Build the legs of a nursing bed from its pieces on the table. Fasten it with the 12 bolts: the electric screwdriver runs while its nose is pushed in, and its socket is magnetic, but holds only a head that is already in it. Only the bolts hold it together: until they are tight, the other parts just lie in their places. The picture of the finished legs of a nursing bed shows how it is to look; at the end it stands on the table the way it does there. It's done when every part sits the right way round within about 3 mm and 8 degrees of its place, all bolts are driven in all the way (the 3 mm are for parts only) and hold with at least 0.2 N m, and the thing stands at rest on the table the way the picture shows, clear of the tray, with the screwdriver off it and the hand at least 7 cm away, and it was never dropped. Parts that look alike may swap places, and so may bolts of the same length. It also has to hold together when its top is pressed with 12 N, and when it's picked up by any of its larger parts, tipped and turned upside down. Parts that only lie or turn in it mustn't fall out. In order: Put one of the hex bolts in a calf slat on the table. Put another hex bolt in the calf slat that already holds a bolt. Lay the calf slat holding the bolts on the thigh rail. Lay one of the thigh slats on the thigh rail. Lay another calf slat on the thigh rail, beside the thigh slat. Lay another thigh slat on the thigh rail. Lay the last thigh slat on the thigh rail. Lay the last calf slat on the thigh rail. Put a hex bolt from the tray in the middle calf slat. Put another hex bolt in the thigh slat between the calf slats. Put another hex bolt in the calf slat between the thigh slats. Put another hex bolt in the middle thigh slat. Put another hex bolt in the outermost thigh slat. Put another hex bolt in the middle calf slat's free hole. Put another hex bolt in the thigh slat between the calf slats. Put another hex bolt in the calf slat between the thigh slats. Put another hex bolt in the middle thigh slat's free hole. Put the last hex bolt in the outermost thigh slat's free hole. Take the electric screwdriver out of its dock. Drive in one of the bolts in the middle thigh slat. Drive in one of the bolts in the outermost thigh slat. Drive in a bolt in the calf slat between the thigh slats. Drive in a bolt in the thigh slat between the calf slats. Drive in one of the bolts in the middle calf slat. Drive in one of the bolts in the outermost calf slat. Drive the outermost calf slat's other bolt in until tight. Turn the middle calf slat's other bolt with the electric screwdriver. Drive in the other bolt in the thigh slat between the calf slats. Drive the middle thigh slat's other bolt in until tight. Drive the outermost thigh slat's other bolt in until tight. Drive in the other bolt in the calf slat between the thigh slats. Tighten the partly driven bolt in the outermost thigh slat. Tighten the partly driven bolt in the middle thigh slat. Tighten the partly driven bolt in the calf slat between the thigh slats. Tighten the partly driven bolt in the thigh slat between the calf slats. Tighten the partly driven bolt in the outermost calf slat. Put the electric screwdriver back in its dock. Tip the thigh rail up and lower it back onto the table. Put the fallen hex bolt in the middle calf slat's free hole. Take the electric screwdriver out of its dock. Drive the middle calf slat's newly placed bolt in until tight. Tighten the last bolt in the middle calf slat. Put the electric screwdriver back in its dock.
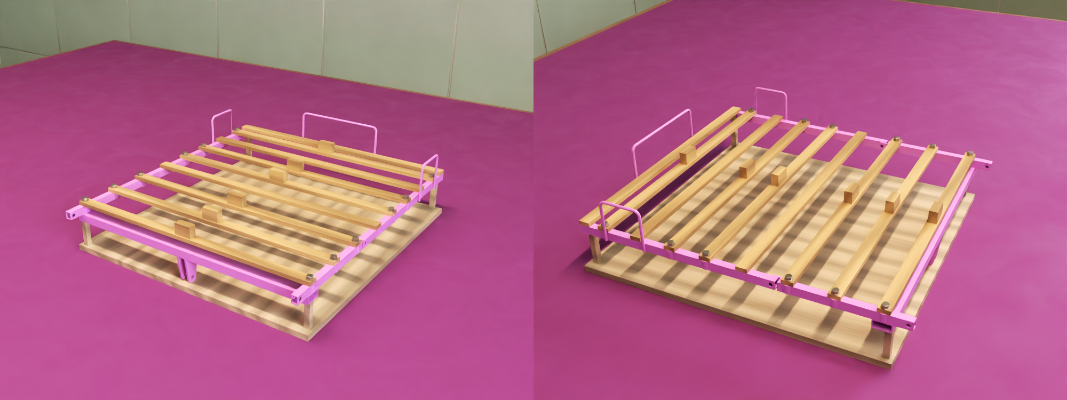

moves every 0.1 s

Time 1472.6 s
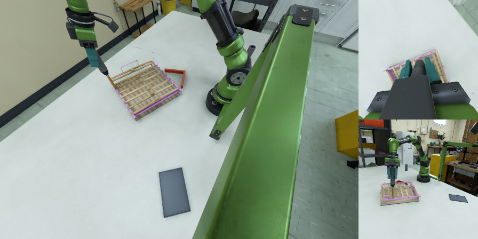C561 R415578360471595487457499590034e508518359

hold
hold
hold
hold
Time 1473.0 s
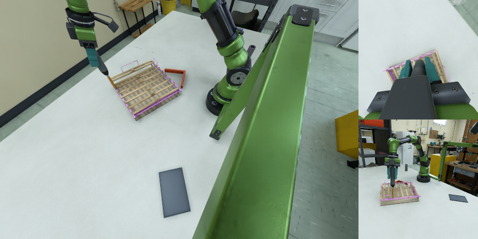C561 R415578360471595487457499590034e508518359

hold
hold
hold
hold
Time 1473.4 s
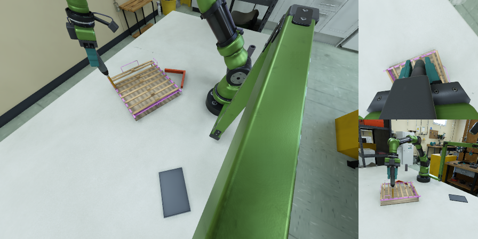C561 R415578360471595487457499590034e508518359

hold
hold
hold
hold
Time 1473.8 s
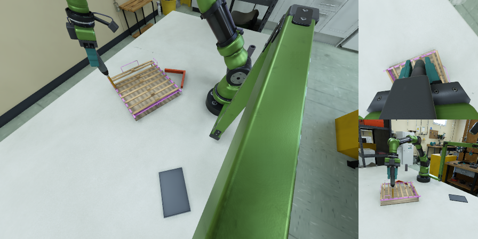C561 R415578360471595487457499590034e508518359

hold
hold
hold
hold
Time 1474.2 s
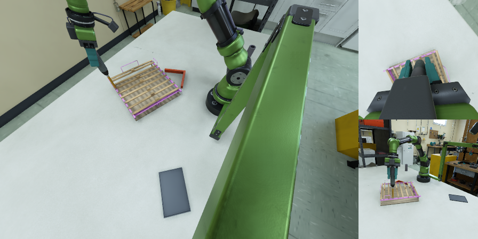C561 R415578360471595487457499590034e508518359

R500500500
R500501499
R501502499
R501502498
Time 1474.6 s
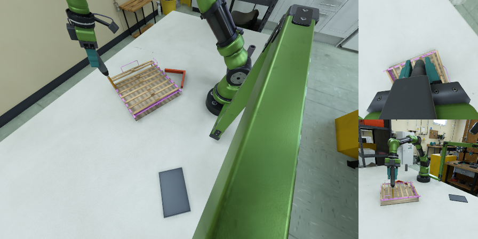C561 R415579360471595487457499590034e508518359

R500502499
R500503499
R500504499
hold
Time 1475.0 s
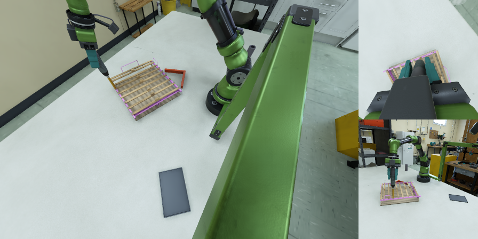C561 R415579359471595488457499590034e508518358

hold
hold
R500504500
hold
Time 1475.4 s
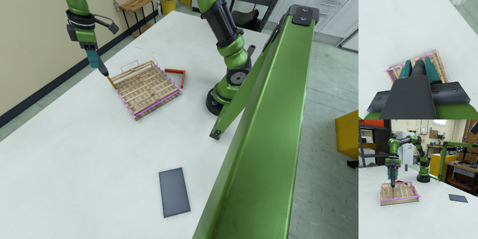C561 R415579359471595488457499590034e508518358

hold
hold
R500504499
hold
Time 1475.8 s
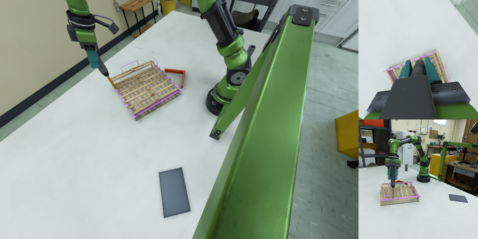C561 R415580359471595488457498590034e508518358

hold
hold
R501504500
hold
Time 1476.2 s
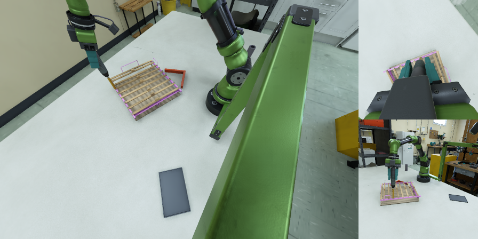C561 R415580359471595487456498590034e508518358

hold
hold
hold
R500504501
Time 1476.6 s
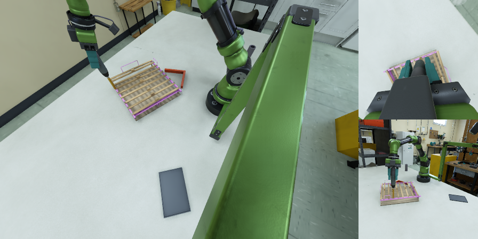C561 R415580359471595487456499590034e508518358

hold
hold
R500504500
hold
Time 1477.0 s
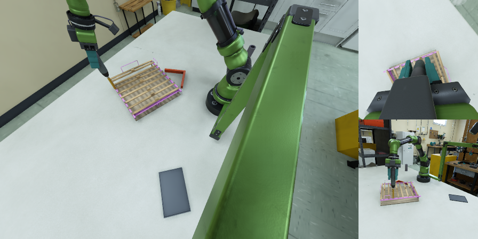C561 R415580359471595487456498590034e508518358

R500505500
hold
hold
hold
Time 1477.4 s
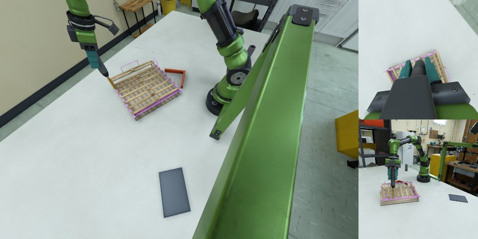C561 R414580359471595488456498590034e508518358

hold
R500505500
R501505500
R501505500
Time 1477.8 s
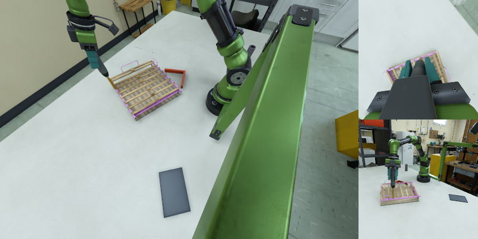C561 R414580359471595488456498590034e508518358

hold
hold
R501506500
hold
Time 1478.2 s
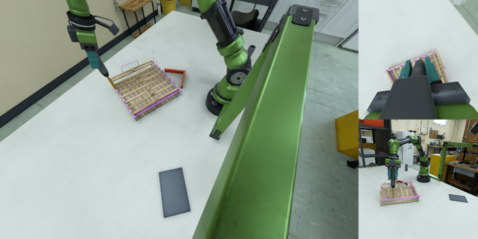C561 R414580359471595488456498590034e508518358

hold
hold
hold
hold
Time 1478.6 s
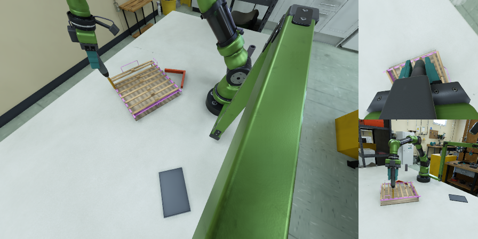C561 R415580359471595488456498590034e508518358

hold
hold
hold
hold
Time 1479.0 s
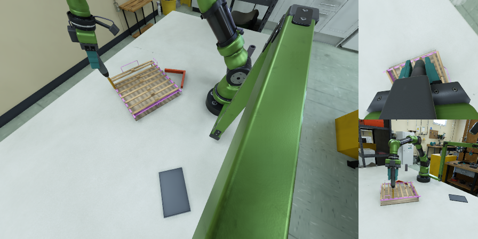C561 R415580359471595488456498590034e508518358

hold
hold
hold
hold
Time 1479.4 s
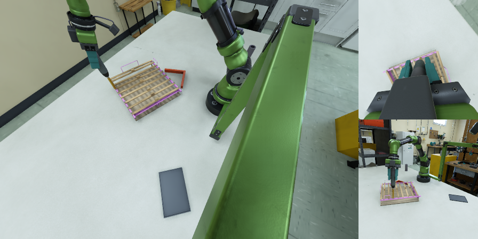C561 R415580359471595488456498590034e508518358

hold
hold
hold
hold
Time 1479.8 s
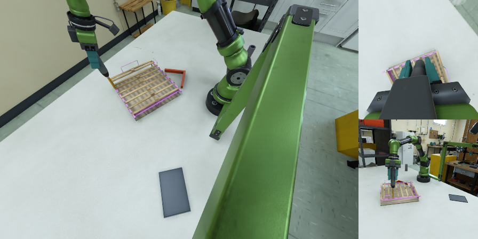C561 R415580359471595488456498590034e508518358

R501506500
hold
hold
hold
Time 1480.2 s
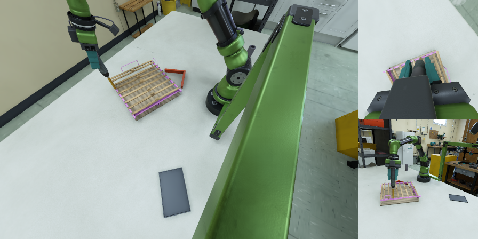C561 R415580359471595488456498590034e508518358

hold
hold
hold
R500506499
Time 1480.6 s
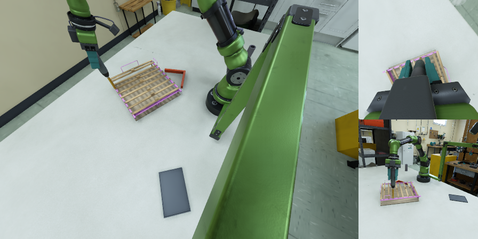C561 R415580359471595488456498590034e508518358

hold
hold
R501506500
hold
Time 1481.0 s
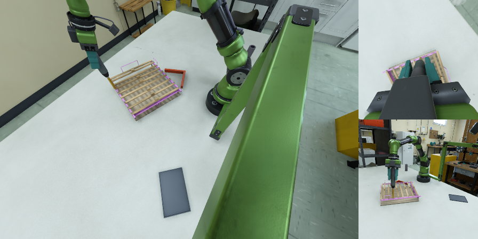C561 R414580359471595488456498590034e508518358

hold
hold
hold
hold
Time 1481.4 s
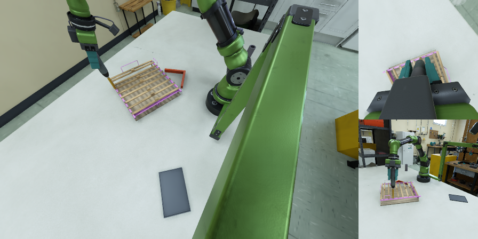C561 R414580359471595488456498590034e508518358

hold
R501504500
R501501501
R500499502
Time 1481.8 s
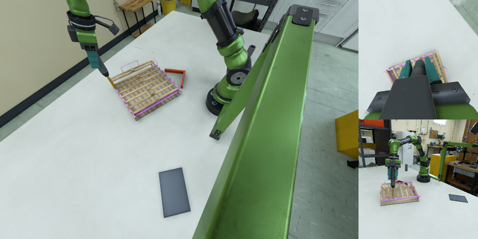C561 R415580359471595488456498590034e508518358

R500498501
R500498500
R501496500
hold
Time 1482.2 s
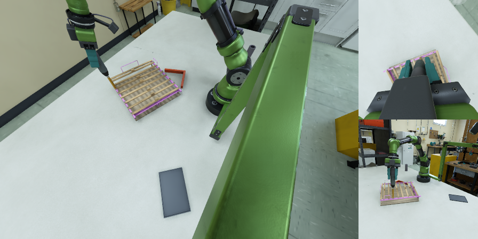C561 R415579359471595487457499590034e508518359

R500497501
hold
hold
hold
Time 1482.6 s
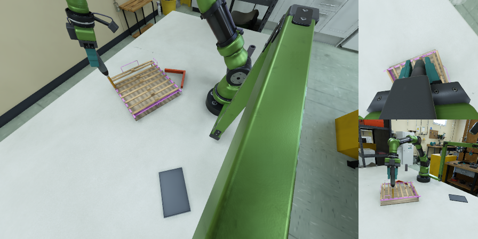C561 R415579360471595487457499590034e508518359

hold
hold
hold
hold
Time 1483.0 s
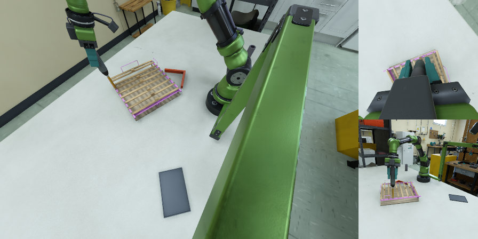C561 R415579360471595487457499590034e508518359

hold
hold
hold
hold
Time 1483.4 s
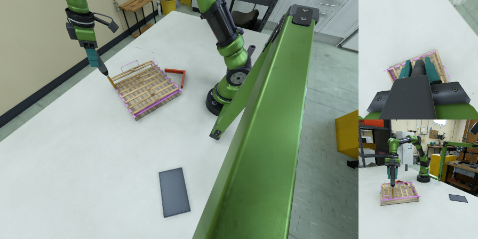C561 R415578360471595487457499590034e508518359

hold
hold
hold
hold
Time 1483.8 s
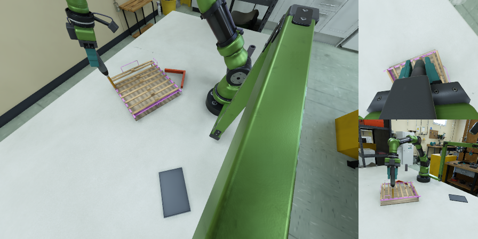C561 R415578360471595487457499590034e508518359

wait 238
R500499500
R500497500
R499495500
R499492499
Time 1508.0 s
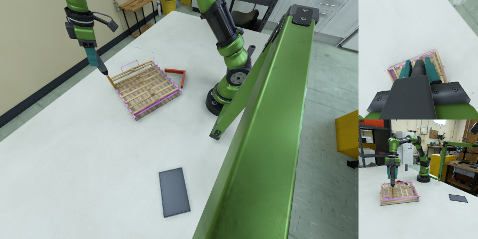C561 R414578360471595487457499590034e508518359

R499492497499500499500
R498494496
R498497496
R499499498500500499500
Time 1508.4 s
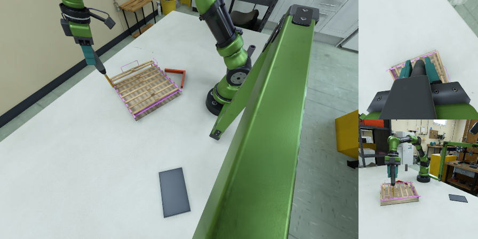C561 R414575358472595487457500590034e507519358

hold
hold
hold
hold
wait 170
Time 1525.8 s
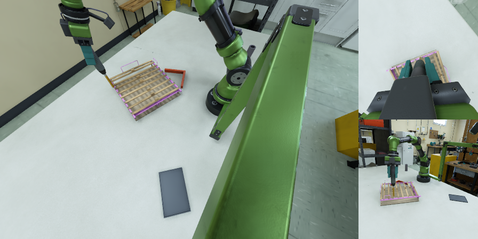C561 R414576358473595486457500590034e507519358

R502498498
R505496494
R508497491
R510499489
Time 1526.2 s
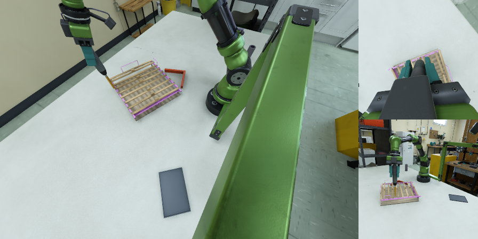C561 R416575356473595487457500590034e509517357

R509501490
R506502493
R503503497
hold
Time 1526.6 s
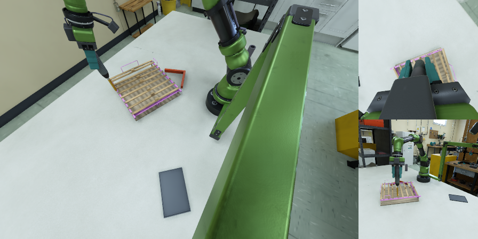C561 R418576353473595487457500590034e511515356

hold
hold
R500499500
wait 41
R502500499
R504501498
R503502498
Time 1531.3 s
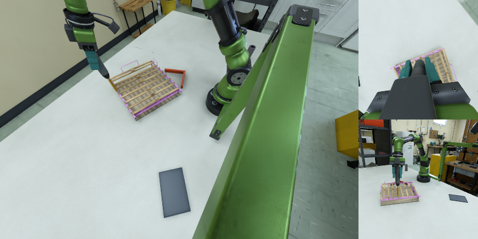C561 R419576353473595487457500590034e512515356

R502503498
R501502499
R501502499
hold
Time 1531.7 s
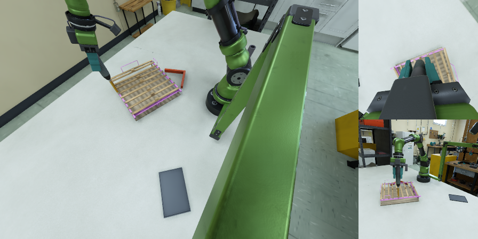C561 R419578352473595487457500590034e512514356

R501501500
hold
R500500501
hold
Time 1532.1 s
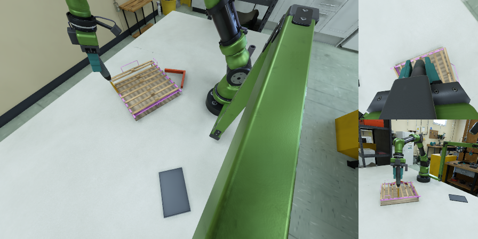C561 R420578352473595486456500590034e512514356

R500501500
hold
R501501500
hold
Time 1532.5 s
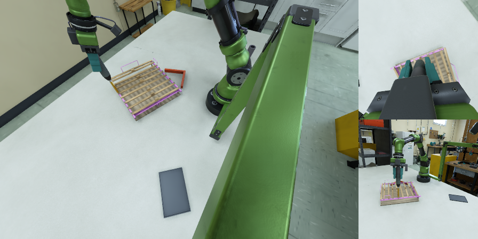C561 R420578352473595486456500590034e512514356

hold
hold
hold
hold
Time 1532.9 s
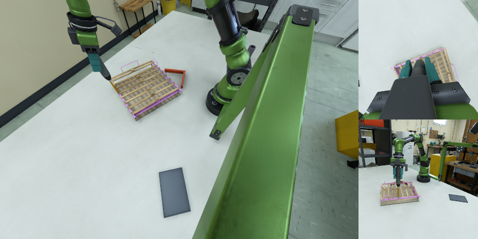C561 R420578352473595486457500590034e513514356

hold
hold
hold
hold
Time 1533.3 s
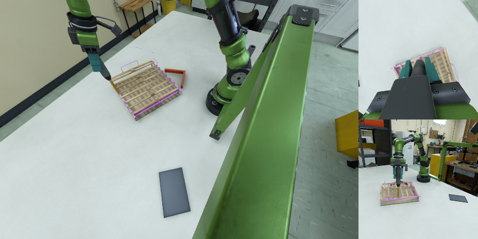C561 R420578352473595486457500590034e513514356

hold
hold
hold
hold
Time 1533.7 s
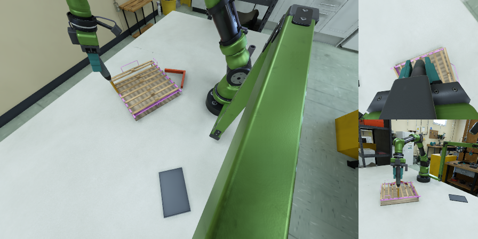C561 R420578352473595486457500590034e513514356

hold
hold
hold
hold
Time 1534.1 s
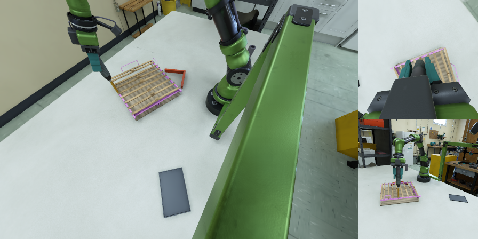C561 R420578352473595486457500590034e513514356

hold
hold
hold
hold
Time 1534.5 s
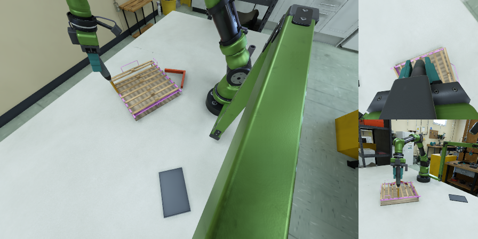C561 R420578352473595486457500590034e513514356

hold
hold
hold
hold
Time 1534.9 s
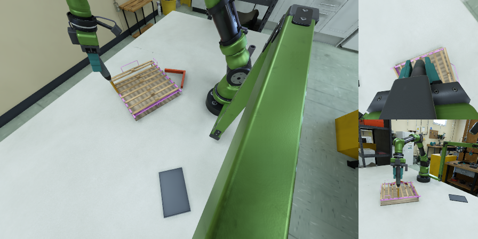C561 R420578352473595486457500590034e513514356

hold
hold
R500500500500498500500
R500498499500496500500
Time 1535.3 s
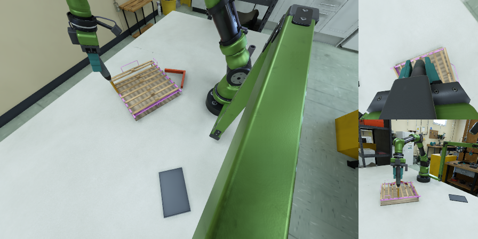C561 R420578352473595486456500590034e513514356

R500496497500490500500
R501494494500482500500
R501495494500479500500
R501496494500480500500
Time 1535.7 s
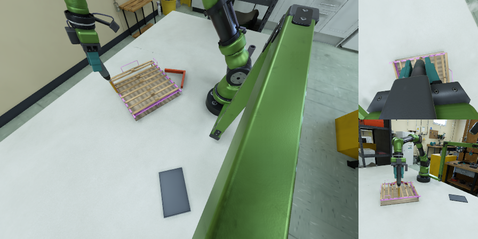C561 R420577350477595480437501578034e511516358

R501498497500487500500
hold
hold
hold
